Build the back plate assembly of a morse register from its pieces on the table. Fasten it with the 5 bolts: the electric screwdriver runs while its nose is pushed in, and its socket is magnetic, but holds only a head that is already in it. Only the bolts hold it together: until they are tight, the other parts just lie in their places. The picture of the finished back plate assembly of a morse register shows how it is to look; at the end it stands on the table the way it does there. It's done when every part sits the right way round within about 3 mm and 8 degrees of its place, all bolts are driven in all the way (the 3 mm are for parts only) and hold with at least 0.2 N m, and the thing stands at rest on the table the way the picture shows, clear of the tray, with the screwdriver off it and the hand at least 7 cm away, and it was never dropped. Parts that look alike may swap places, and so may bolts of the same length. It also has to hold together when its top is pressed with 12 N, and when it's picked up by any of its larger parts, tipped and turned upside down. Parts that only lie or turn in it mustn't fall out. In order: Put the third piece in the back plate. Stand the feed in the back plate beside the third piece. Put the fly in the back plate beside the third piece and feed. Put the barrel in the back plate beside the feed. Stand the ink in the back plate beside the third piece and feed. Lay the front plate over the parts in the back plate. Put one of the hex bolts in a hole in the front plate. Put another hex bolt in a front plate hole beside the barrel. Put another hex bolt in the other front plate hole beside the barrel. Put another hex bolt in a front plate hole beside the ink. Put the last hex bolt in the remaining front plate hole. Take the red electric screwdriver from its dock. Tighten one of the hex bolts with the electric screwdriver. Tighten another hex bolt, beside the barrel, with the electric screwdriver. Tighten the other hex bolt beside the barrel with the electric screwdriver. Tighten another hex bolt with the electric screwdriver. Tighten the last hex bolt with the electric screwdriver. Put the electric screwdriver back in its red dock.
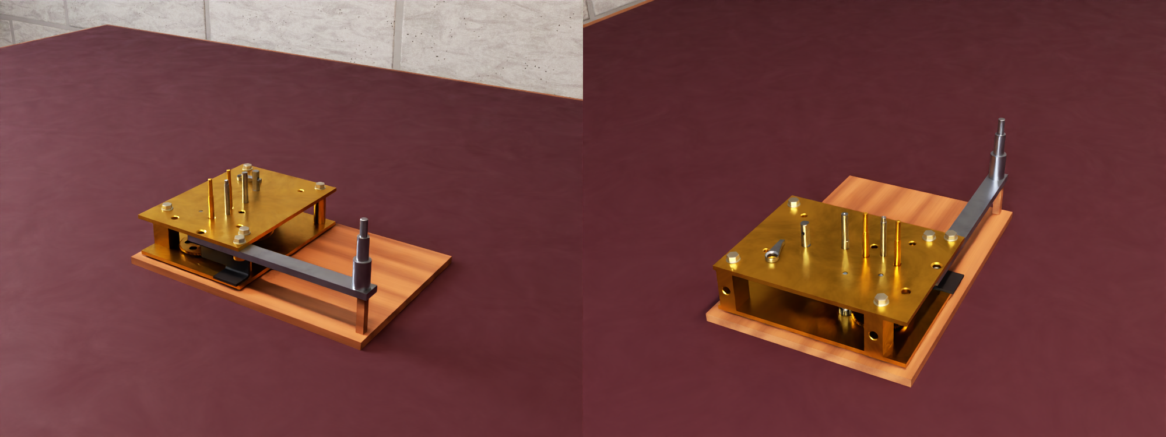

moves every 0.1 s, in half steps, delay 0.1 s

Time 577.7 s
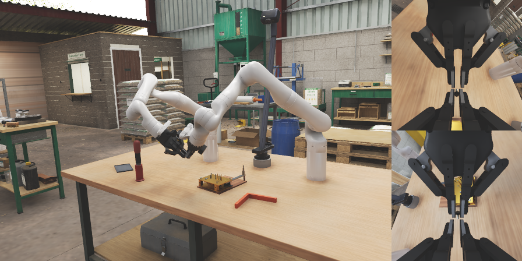C510 R479589619571571494444550434011e431504697 L487591614472564572555449566008e561498597

hold
hold
hold
hold
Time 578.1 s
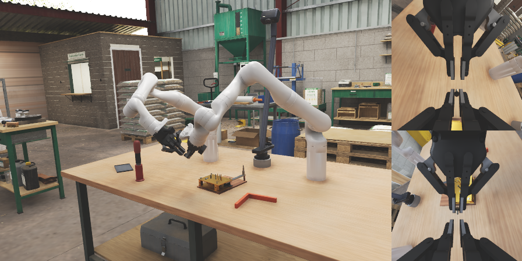C510 R478588619571571495445550433011e431504696 L487591614472564572555449566008e561498597

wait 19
R500500500500502500504 L500500500498500501500
R485492507507508505500 L507502499492508506500
R467480516513518513512 L516504498486520514500
R440468521520530522500 L526508495476532521500e517480499
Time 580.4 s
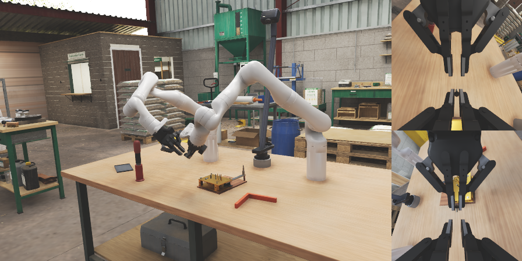C510 R476587620569572495441551437021e432503697 L488591614473565571559453566008e562497598

R424464527529540528508 L532510492471542528500e530468484
R411460532532546531500 L534510491466546532500e541460475
R409460536530546532508 L534510491465548533500e546458474
R406458539529548533500 L535512496466550532500
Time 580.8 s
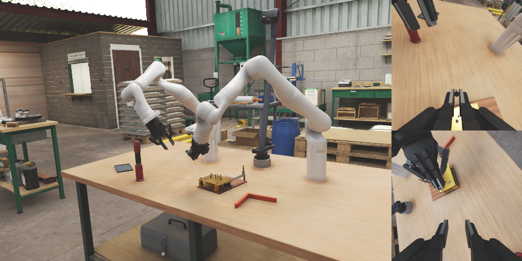C510 R457578627548587493415545473042e445484703 L496594612479576562587485547008e570489594

R408454542526550533508 L535510493467550529500
R410454541522552534500 L535510493467552526500
R410454541519554534507 L537510492467554526500
R410458538516554533500 L537510489470554524500
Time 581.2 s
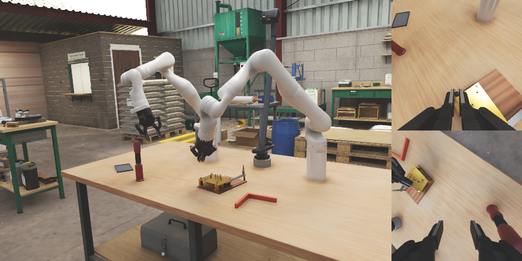C510 R438569636524597494404525514059e458473706 L503596610484585550599512511008e575483597

R410458538516552533503e544472504 L539510487470556521500
R425464531512544529500 L537512489470558521500
R443472527510534523500 L537512492471558518500
R467484516506520513500 L535512490471558515500
